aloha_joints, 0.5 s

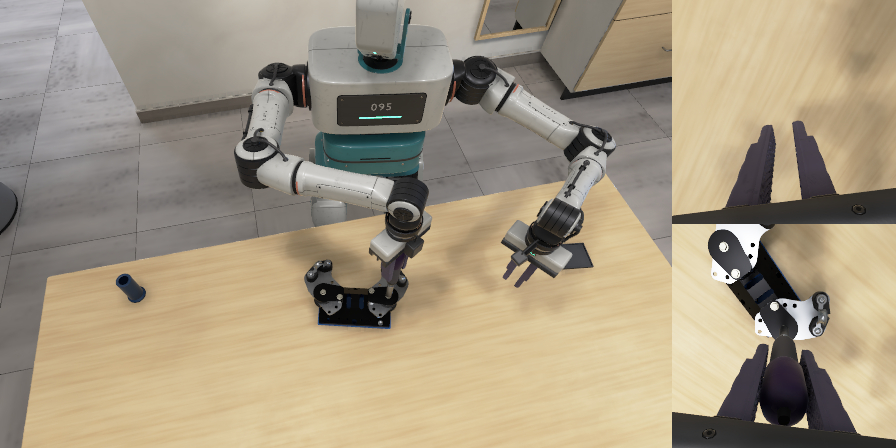R joints 103 7 -89 75 -78 96 28, 482 10 236, 0 1 -100, -65 76 0, 35. L joints 72 55 -62 99 81 -104 -4, 474 309 149, 0 0 -100, -71 -71 0, 20. Torso joints 323. Base. Camera 926 -127 1114, -54 1 -84, 4 100 -1
[1.262, 0.953, -1.090, 1.722, 1.422, -1.816, -0.076, 0.16, 1.799, 0.129, -1.546, 1.308, -1.368, 1.673, 0.487, 0.27, 0.323, 0.000, 0.000, 0.000]

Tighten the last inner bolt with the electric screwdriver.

[1.262, 0.953, -1.090, 1.723, 1.422, -1.815, -0.076, 0.16, 1.831, 0.204, -1.524, 1.389, -1.344, 1.710, 0.502, 0.19, 0.323, 0.000, 0.000, 0.000]
